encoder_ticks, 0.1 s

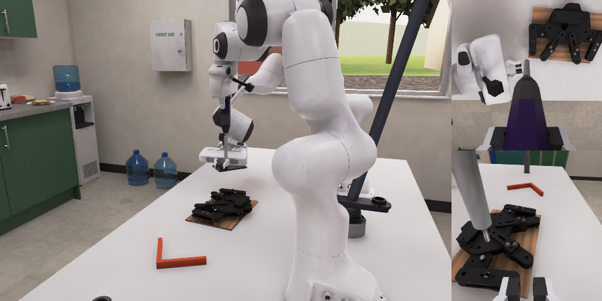R joints -56 45 57 137 55 47 31, 497 -173 116, -9 96 -27, 100 10 2, 11. L joints 35 16 19 94 -6 70 55, 462 -142 364, 2 -1 -100, 0 100 -1, 34. Camera 18 1080 545, 33 -91 -26, -94 -34 -1
1413,2558,2692,3601,2670,2583,2400,11,2443,2227,2265,3119,1979,2844,2675,34

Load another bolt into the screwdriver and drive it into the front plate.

1481,2537,2681,3589,2634,2559,2436,11,2431,2123,2273,3264,2010,2801,2671,24
